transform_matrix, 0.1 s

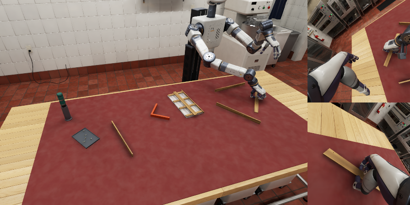R 744 -87 -3, 0 -1 -100, 82 58 -1, 11, tips 17 29 106, 18 65 107, 7 45 63, -10 42 56, -22 42 51. L 618 95 275, 0 0 -100, -100 0 0, 96, tips 15 12 123, 21 -106 124, 4 -106 125, -13 -107 122, -28 -104 102. Base. Camera 1350 -1371 833, -69 41 -59, 51 86 0
right matrix: -0.578 0.816 -0.005 0.744 0.816 0.578 -0.006 -0.087 -0.002 -0.007 -1.000 -0.003; gripper: 0.011; thumb: 0.017 0.029 0.106; index: 0.018 0.065 0.107; middle: 0.007 0.045 0.063; ring: -0.010 0.042 0.056; little: -0.022 0.042 0.051
left matrix: 0.000 -1.000 0.000 0.618 -1.000 0.000 0.004 0.095 -0.004 0.000 -1.000 0.275; gripper: 0.096; thumb: 0.015 0.012 0.123; index: 0.021 -0.106 0.124; middle: 0.004 -0.106 0.125; ring: -0.013 -0.107 0.122; little: -0.028 -0.104 0.102
base: 0.000 0.000 0.000

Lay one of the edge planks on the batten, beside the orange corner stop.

right matrix: -0.579 0.816 -0.003 0.744 0.816 0.579 -0.006 -0.087 -0.003 -0.006 -1.000 0.013; gripper: 0.000; thumb: 0.018 0.035 0.103; index: 0.019 0.058 0.104; middle: 0.007 0.044 0.063; ring: -0.011 0.042 0.056; little: -0.022 0.041 0.051
left matrix: 0.000 -1.000 0.001 0.618 -1.000 0.000 0.004 0.095 -0.004 -0.001 -1.000 0.275
